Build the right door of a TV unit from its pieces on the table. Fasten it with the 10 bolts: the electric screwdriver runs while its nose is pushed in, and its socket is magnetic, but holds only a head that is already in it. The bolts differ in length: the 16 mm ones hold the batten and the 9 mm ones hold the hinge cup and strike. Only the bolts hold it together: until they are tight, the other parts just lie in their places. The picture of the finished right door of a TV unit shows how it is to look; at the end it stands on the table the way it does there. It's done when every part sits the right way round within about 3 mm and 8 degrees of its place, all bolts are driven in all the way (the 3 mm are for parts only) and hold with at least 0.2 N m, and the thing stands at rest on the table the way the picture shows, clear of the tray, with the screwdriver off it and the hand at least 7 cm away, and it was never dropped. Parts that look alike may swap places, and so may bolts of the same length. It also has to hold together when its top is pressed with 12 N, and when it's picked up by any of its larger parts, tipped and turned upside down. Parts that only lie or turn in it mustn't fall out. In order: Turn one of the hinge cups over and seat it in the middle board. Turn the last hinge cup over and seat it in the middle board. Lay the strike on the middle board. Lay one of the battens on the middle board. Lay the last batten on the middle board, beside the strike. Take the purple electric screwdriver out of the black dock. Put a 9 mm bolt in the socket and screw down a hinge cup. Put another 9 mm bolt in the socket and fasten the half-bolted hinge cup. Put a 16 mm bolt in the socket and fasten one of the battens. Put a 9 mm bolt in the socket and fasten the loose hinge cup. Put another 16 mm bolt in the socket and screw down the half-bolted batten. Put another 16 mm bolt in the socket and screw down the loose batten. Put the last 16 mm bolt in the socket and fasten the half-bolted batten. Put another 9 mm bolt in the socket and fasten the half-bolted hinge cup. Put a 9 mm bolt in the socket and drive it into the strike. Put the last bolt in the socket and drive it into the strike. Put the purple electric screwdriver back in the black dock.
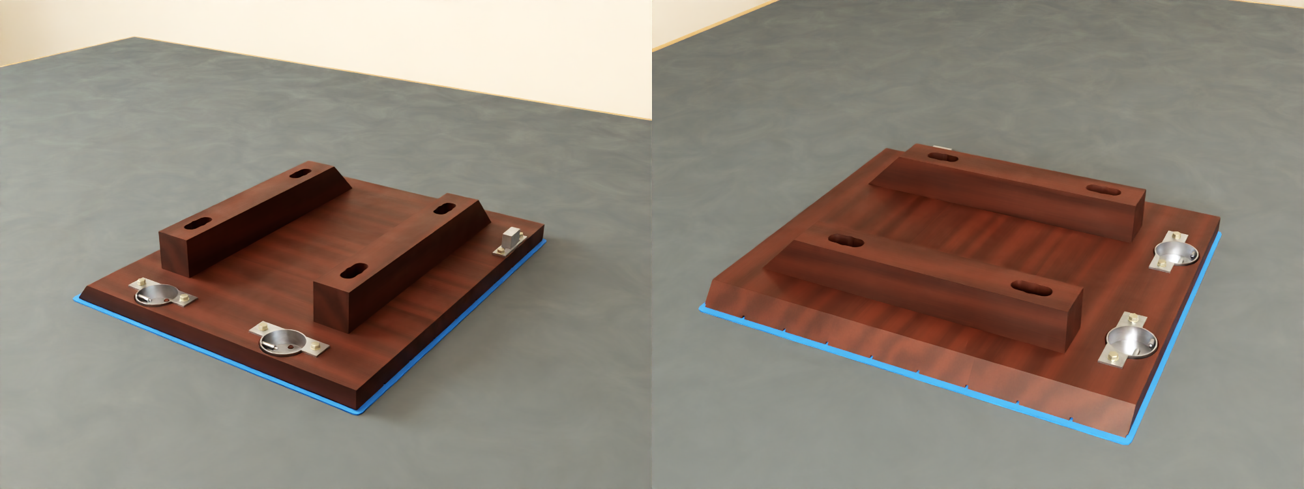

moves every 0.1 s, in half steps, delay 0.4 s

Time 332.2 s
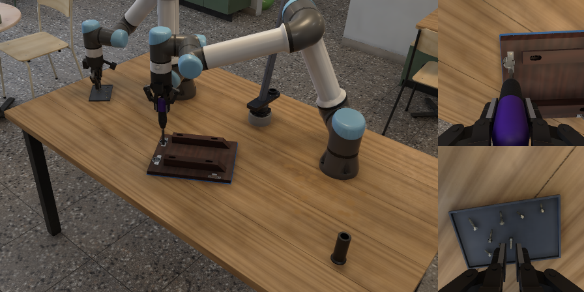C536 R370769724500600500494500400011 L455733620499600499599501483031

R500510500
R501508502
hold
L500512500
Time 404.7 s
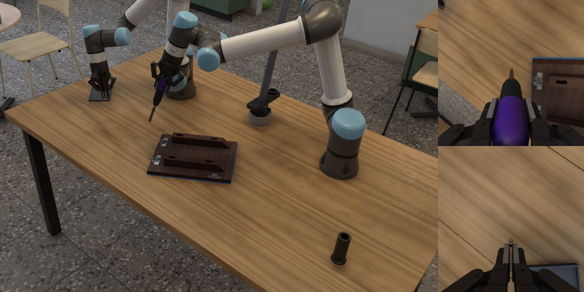C536 R385766696517597480401517500002 L451720638462592505591538484031

R524484436479440492500 L486498508
R524486436479440492500 L496498502502502504500
R523488435478438490500 L500498500
R523488435479440492500
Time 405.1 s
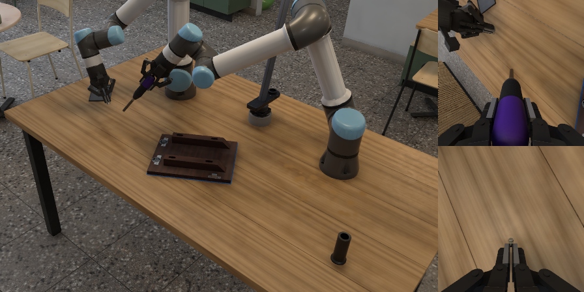C536 R389763683529593476411518459002 L437722647439579509578562487031

R523486439479444492500
R523484445481450493500 L500498500
R523484459487464495500
R522484472492476497500
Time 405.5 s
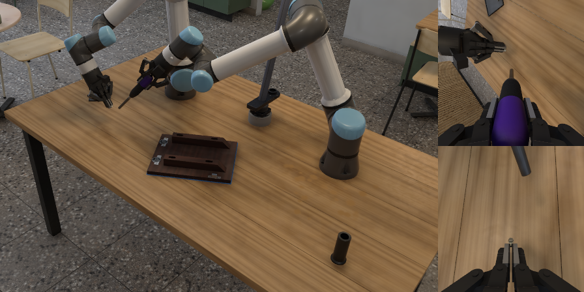C536 R394760668546587481444512418002 L434722648434574510573567487031

R517484485495488498500
R511488495
R504492498
hold
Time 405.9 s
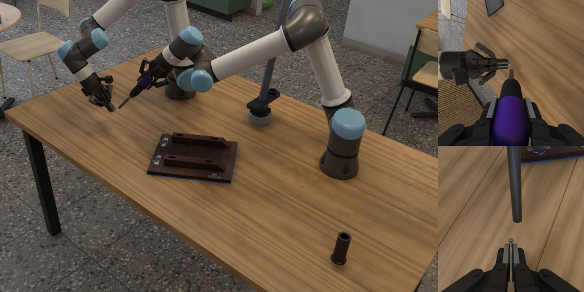C536 R399756656555583489478502403002 L434722648434574510573567487031

hold
R500502500 L500498500
hold
R500500500
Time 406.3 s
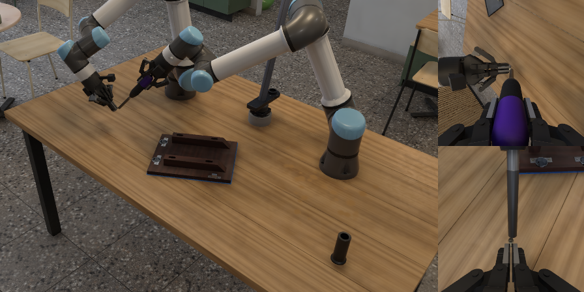C536 R402754654556582490483499401002 L434722648434574510573567487031

hold
hold
hold
hold
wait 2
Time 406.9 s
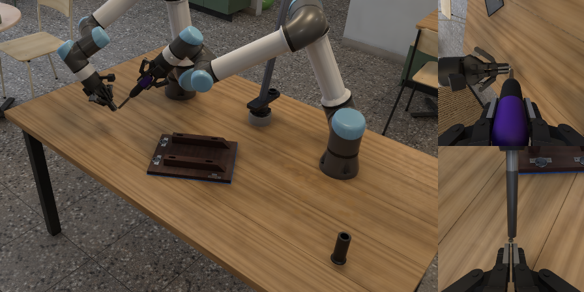C536 R402754654557582490483500401002 L434722648434574510573567487031

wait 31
R502502499
R503508497
R503506497
R502500499
R502496499
R503496501
R503496501
R503496501
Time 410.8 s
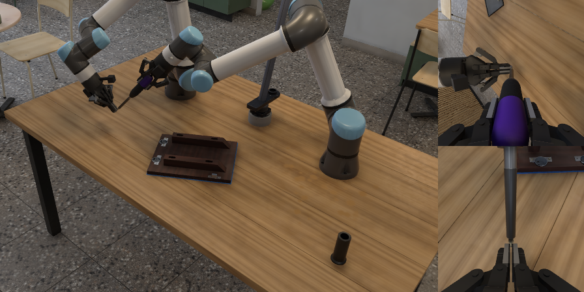C536 R402755654557582490483500401002 L434722648434574510573567487031

hold
R503498501
R503498501
hold
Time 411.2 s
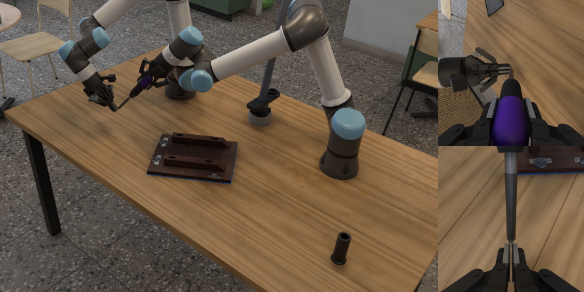C536 R402754654556582490483499401002 L434722648434574510573567487031

L500500500499498503500
hold
hold
hold
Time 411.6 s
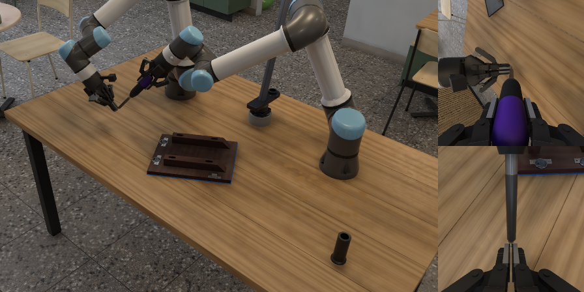C536 R403754654556582490483499401002 L435722648434574510573567487031

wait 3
R501498497
R500498496
R499498494
L498502501
hold
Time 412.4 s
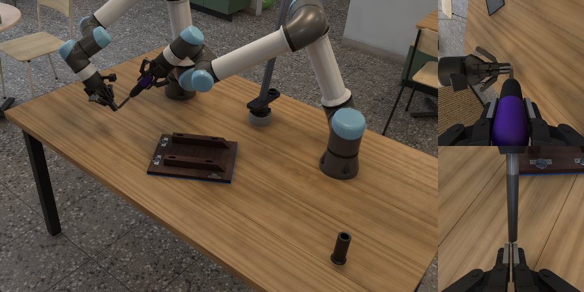C536 R403754654556582490483500401002 L435722648433574510573567488031

R503498503
L498500501498506501500
L498500501487516501500
L497502503478524504500
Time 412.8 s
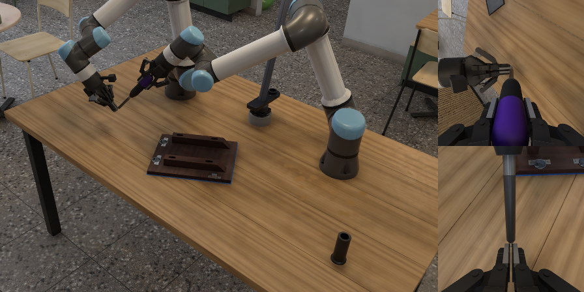C536 R403754653556582490483500401002 L435722648433574509573568488031

L499502503476528505500
L498502501476528505500
L498500501476528505500
L498498501476528505500
